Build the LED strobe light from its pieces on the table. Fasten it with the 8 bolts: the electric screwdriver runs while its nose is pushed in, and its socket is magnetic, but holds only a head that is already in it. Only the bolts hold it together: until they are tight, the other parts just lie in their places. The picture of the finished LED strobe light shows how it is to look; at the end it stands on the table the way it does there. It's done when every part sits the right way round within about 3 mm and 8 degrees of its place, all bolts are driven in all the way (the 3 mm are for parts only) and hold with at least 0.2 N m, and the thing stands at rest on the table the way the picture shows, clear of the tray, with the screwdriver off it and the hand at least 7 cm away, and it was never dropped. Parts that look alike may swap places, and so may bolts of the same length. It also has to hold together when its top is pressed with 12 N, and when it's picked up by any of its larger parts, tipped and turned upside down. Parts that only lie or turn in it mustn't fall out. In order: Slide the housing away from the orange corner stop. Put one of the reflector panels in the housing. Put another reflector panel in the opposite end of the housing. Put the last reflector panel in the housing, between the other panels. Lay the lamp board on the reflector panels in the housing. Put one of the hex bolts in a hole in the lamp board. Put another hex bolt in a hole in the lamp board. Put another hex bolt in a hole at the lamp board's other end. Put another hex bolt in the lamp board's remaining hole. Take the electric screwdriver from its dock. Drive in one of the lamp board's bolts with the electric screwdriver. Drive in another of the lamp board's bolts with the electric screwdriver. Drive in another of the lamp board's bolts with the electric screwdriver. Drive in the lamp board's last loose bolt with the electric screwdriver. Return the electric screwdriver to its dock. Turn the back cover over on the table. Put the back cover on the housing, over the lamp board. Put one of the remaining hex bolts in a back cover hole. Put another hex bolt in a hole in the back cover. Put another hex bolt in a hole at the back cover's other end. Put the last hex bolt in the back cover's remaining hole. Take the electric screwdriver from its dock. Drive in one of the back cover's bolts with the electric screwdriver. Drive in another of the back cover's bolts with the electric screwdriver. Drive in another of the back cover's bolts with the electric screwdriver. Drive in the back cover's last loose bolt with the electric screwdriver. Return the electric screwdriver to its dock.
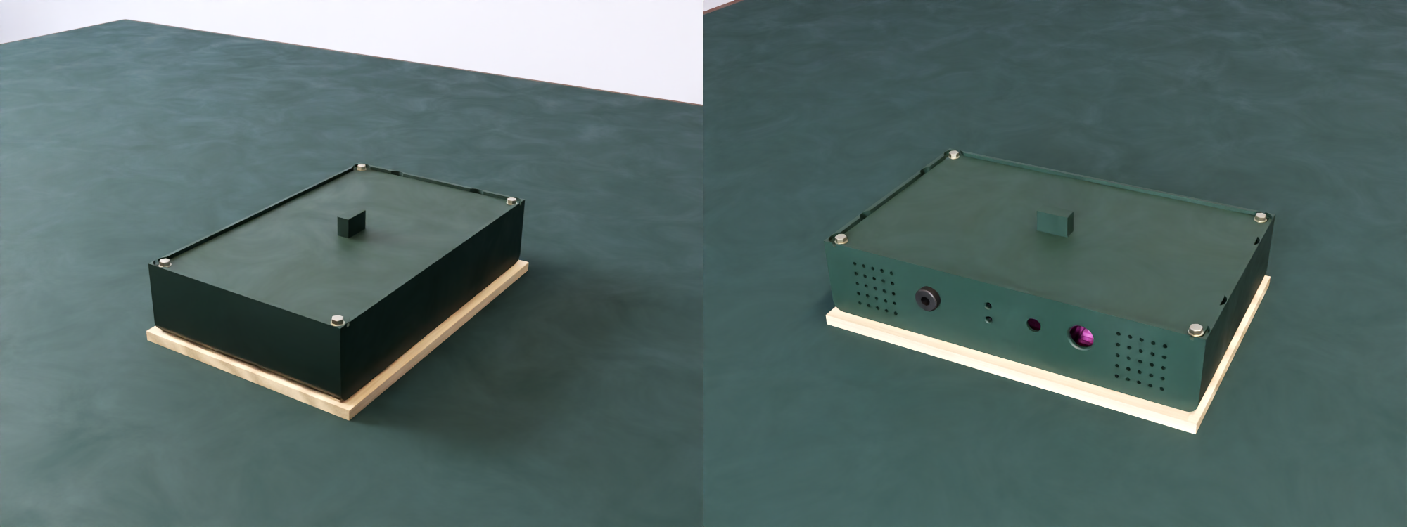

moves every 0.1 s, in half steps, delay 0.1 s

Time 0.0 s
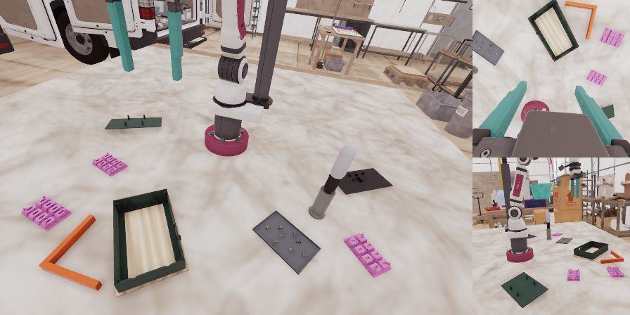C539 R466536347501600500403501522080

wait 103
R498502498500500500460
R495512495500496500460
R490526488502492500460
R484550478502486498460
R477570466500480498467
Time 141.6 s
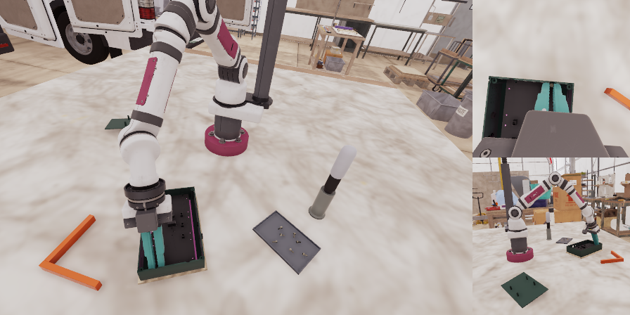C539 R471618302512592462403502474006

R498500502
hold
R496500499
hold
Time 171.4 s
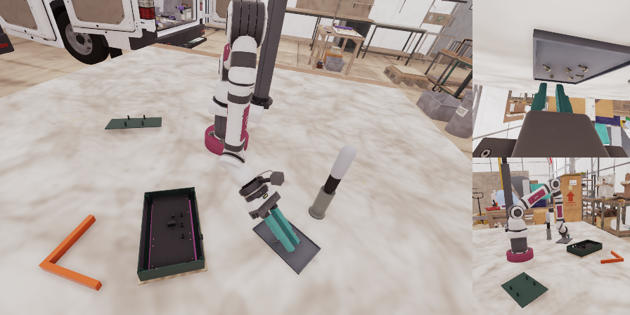C539 R545620319563555445565500576014

R500508502500504500500
R500512502500504500500
R498514502500506500500
R498512500
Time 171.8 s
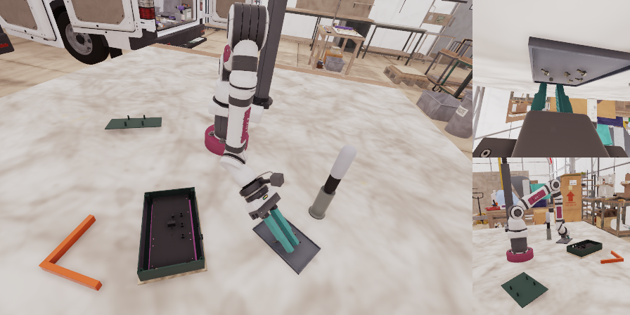C539 R545622319561555443568500574014

R498510498
R498508498
R498506500
hold
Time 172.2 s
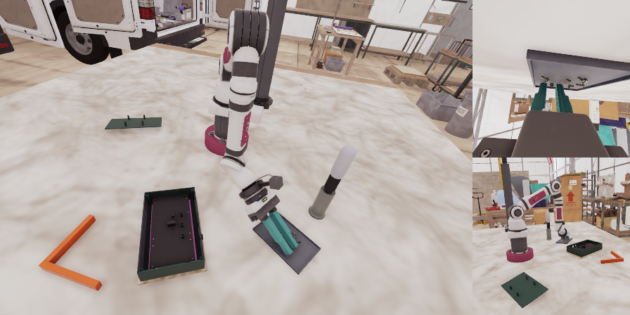C539 R545623319561555443568500573014

R500502500
R500502500500500500486
hold
hold
hold
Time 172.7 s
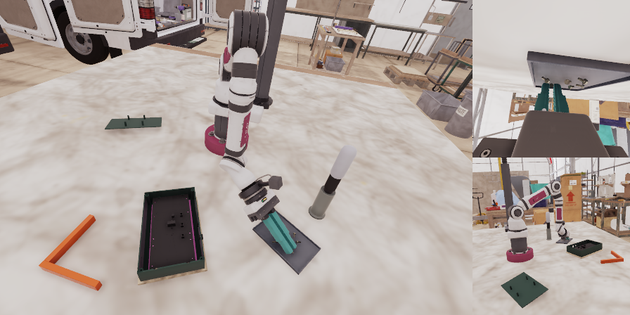C539 R545623319561554442568501573006

hold
R502498500
R502492500
R502484500
R502480500
R502484500
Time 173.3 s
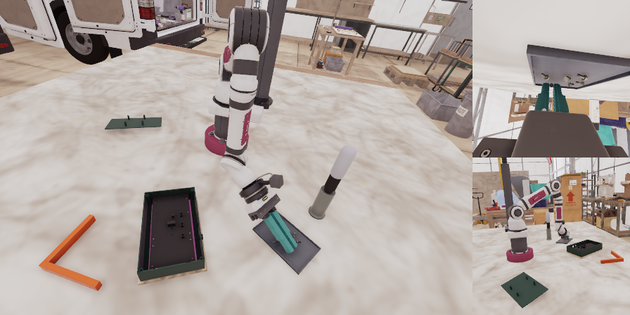C539 R545622319561555442568501573006

R500490502
R500496500
hold
hold
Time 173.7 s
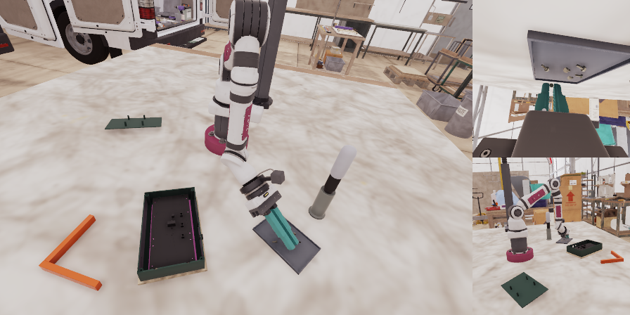C539 R545620319561555443568501573006

hold
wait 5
R494496501500500498500
R488492499503500497500
R478486497504498491500
